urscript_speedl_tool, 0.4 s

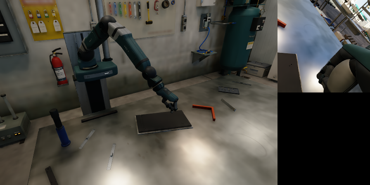R 151 475 668, 7 100 -5, 78 -9 -62, 0, tips 21 44 80, 17 48 125, 6 44 74. Base. Camera 600, -2 47 88, 100 5 0

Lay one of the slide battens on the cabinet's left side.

speedl(in_tool([0.092, 0.148, 0.134, -0.06, 0.04, -0.11]), a=5)
rq_move(255)
set_thumb([0.000, 0.000, 0.000])
set_index([0.000, 0.000, 0.000])
set_middle([0.000, 0.000, 0.000])
set_base([0.000, 0.000, 0.000])
